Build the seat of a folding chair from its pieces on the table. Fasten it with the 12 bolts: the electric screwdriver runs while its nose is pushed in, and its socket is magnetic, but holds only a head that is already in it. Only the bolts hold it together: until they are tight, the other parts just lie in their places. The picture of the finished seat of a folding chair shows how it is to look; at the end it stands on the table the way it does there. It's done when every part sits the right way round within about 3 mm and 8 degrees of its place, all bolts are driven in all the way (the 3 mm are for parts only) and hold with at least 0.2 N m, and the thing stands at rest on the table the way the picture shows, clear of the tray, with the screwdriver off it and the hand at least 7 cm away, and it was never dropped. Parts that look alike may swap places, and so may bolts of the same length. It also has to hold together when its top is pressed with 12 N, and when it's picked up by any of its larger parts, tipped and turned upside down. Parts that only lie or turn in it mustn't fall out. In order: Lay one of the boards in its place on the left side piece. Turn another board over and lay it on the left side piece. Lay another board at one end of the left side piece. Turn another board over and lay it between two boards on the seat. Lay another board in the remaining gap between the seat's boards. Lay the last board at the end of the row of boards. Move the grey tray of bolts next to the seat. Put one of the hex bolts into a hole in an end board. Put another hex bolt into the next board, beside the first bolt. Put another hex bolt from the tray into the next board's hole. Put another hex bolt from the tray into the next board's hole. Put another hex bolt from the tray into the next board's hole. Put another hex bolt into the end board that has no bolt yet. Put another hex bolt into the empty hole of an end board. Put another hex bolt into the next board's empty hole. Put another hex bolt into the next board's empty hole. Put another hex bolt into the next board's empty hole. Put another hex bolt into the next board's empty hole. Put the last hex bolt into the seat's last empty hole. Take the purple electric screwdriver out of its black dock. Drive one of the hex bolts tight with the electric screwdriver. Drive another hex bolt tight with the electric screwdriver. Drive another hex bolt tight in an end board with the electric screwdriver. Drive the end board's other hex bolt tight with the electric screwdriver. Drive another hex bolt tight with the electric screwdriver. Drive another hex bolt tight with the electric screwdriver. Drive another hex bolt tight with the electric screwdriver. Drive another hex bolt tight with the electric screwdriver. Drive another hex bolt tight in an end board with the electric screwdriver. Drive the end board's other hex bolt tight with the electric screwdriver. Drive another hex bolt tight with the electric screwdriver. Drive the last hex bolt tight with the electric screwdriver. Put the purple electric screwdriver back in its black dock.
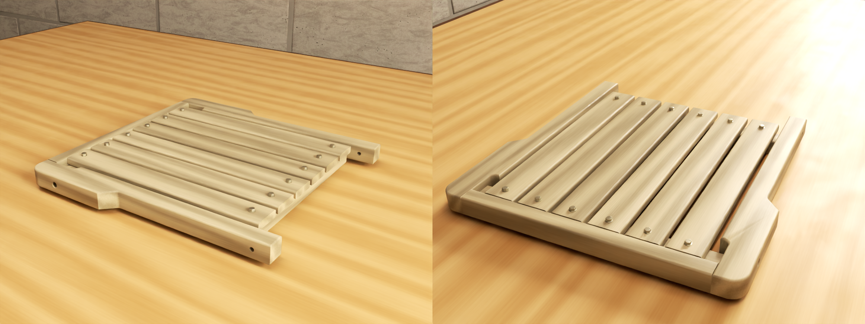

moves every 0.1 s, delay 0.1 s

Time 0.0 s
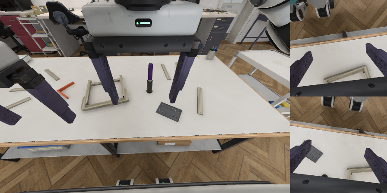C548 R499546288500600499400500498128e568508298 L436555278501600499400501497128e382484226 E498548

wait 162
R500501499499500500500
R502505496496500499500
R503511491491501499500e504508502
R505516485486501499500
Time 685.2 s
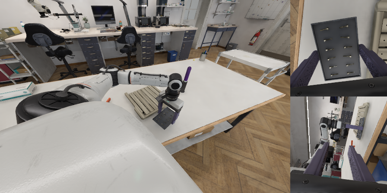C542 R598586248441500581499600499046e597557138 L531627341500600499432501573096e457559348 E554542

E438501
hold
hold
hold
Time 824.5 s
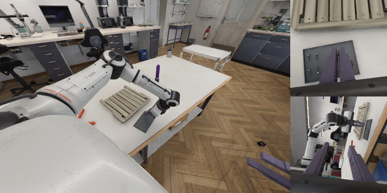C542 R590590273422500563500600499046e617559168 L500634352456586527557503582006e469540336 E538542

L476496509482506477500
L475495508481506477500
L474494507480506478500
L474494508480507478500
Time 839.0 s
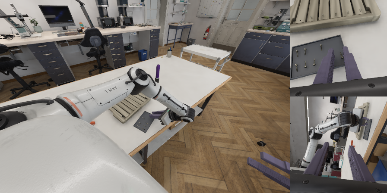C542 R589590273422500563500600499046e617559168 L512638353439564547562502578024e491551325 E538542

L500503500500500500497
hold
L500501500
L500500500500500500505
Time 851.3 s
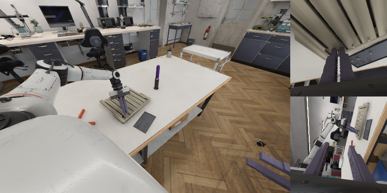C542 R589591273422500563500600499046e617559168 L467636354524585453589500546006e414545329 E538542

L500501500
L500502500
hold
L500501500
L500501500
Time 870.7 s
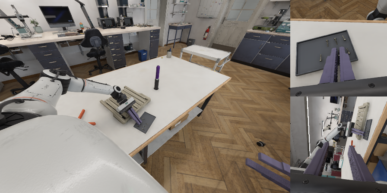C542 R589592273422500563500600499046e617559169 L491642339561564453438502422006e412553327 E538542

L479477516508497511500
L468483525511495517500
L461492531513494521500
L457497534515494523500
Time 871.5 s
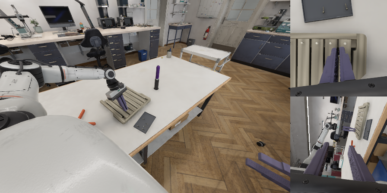C542 R589592273422500563500600499046e617559169 L463631361524596487449501414006e399541320 E538542

L453496534512494526500
L454495534512494526500
L455495534512494526500e515498512
L456497531511494525500
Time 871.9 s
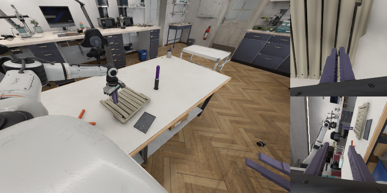C542 R589592273422500563500600499046e617559169 L443629376487599506458500409006e402541322 E538542

L459498529510494524500
L468503522507496519500
L482508513505498511500
L491511506503499505500
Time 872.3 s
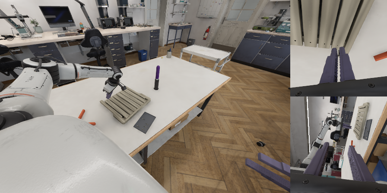C542 R589592273422500563500600499046e617560169 L426629388454587517466500406006e410542327 E538542

L497510502501500502500
L499508500
L501505499
L501503499
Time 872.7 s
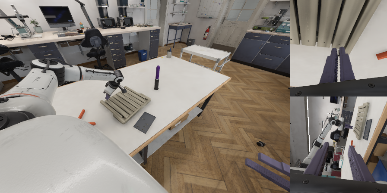C542 R589592273422500563500600499046e617560169 L424633390450585519466501406006e412544329 E538542

hold
hold
L500500500
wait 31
L500501500
L500505499
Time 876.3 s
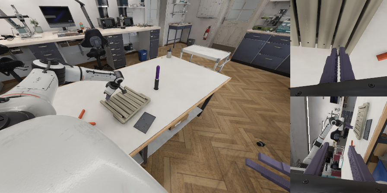C542 R589592273422500563500600499046e617560169 L424634390450585519466501406006e412544329 E538542

L499508499
L499507500
L500504500
L500502499
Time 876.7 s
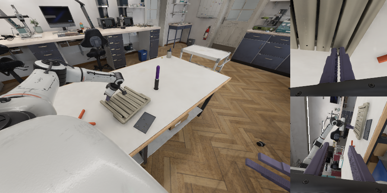C542 R589592273422500563500600499046e617560169 L424636390450585519466501406006e413545329 E538542

L500501499
L500501500
L500502500
hold
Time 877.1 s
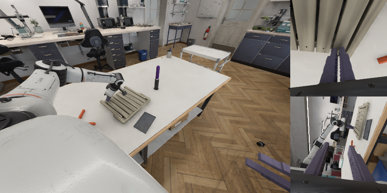C542 R589592273422500563500600499046e617560169 L424637390450585519466501406006e413545329 E538542

L500501500
hold
L500501500
hold
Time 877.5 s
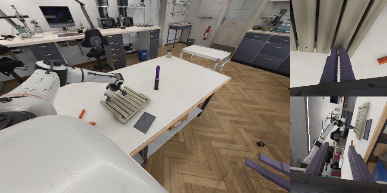C542 R589592273422500563500600499046e617560169 L424637389450585519466501406006e413545329 E538542

hold
hold
hold
hold
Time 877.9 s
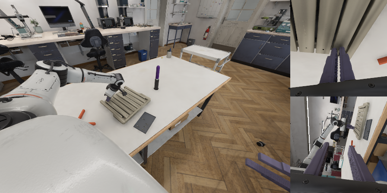C542 R589592273422500563500600499046e617560169 L424638389450585519466501406006e413545329 E538542

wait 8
L500501500
hold
L500501500500500500507
hold
hold
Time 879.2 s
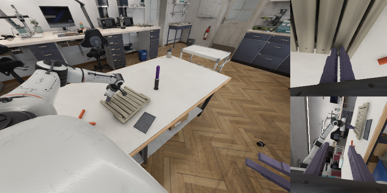C542 R589592273422500563500600499046e617560169 L424638389450585519466501406006e413546329 E538542

hold
hold
hold
hold
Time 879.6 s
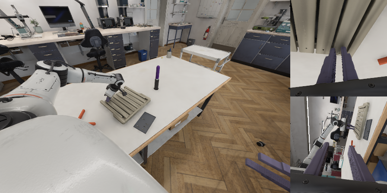C542 R589592273422500563500600499046e617560169 L424638389450585519466501406013e413546329 E538542

hold
hold
hold
hold
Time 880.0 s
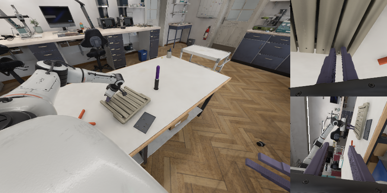C542 R589592273422500563500600499046e617560169 L424638389450585519466501406013e413546329 E538542

hold
hold
hold
hold
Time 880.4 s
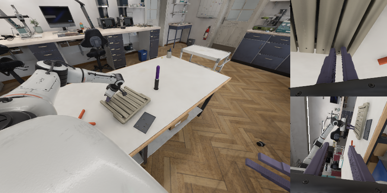C542 R589592273422500563500600499046e617560169 L424638389450585519466501406013e413546329 E538542

hold
L502497499499500499500
L506488497498501497500
L515483493497502492505
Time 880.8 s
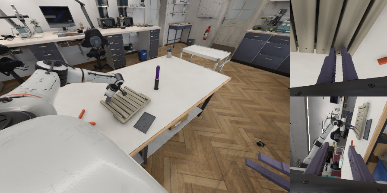C542 R589592273422500563500600499046e617560169 L424638389451585518466501406013e413545329 E538542

L531489483493503484500
L545498476490505477500
L551503473488506474500
L553504472488506473500
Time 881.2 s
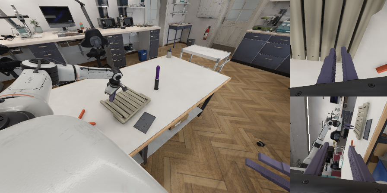C542 R589592273422500563500600499046e617560169 L437633383472595512461500408018e407543326 E538542

L553503472487506473500
L553502471486506473500
L554501471486506473500e502502502
L553501471485506474500
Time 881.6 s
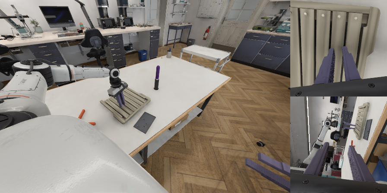C542 R589592273422500563500600499046e617560169 L460634370512599494453500412018e404543324 E538542

L553499471485506474500
L551499471484506475500
L548500473485506476500
L542502476487505479500
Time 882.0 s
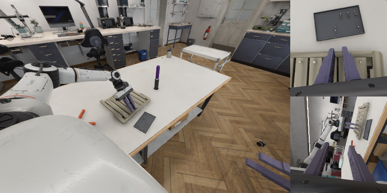C542 R589592273422500563500600499046e617559169 L483634358546584470445500417018e409547326 E538542

L530505482490503485500
L518507489494502491500
L508509495498501496500
L501509499
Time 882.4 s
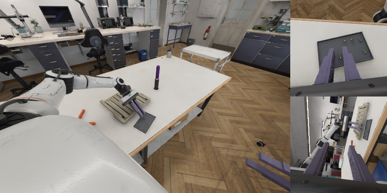C542 R589592273422500563500600499046e617559169 L497636350561565455440501420018e416555329 E538542

L500506500
L500503500
hold
L499501500
